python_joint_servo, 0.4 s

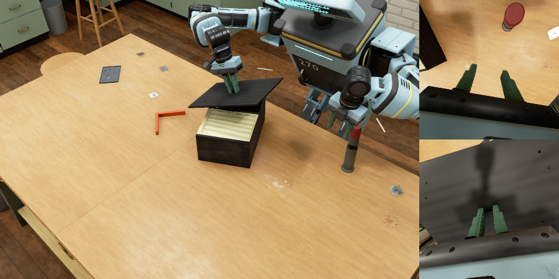R joints 131 46 -83 109 -69 82 51, 478 -138 252, 0 36 -93, 23 -91 -35, 17. L joints 117 63 -62 117 -74 105 -121, 427 282 256, 0 -17 -99, -1 99 -17, 50. Torso joints 362. Base. Camera 1458 784 1210, -50 -55 -67, -70 71 -6
right.servo_j([2.279, 0.803, -1.451, 1.894, -1.210, 1.431, 0.888])
right.gripper.move(0.017)
left.servo_j([2.041, 1.092, -1.080, 2.050, -1.284, 1.826, -2.115])
left.gripper.move(0.050)
torso.move(0.362)
base.move(0.000, 0.000, 0.000)

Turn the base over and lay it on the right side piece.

right.servo_j([2.348, 0.765, -1.551, 1.891, -1.235, 1.446, 1.257])
right.gripper.move(0.000)
left.servo_j([1.995, 1.173, -1.117, 2.035, -1.430, 1.887, -2.260])
torso.move(0.359)
